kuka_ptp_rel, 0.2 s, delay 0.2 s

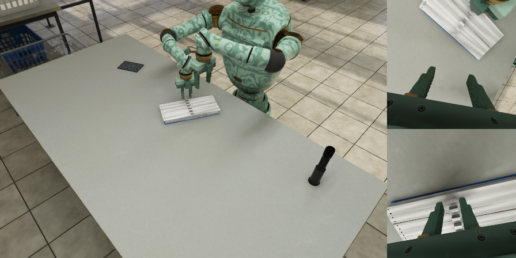R joints 89 25 -85 99 -139 111 155, 498 -79 62, 1 0 -100, -89 46 0, 30. L joints 116 23 -86 86 143 -123 17, 543 91 253, 1 0 -100, -100 0 -1, 60. Torso joints 223. Base. Camera 1272 824 965, -48 -53 -70, -73 68 -1

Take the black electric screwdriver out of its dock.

R: PTP_REL {A1 0.10, A2 -0.03, A3 0.03, A4 -0.08, A5 0.07, A6 0.06, A7 -0.09}
L: PTP_REL {A1 0.39, A2 7.14, A3 -0.40, A4 3.63, A5 0.66, A6 -0.93, A7 -1.13}
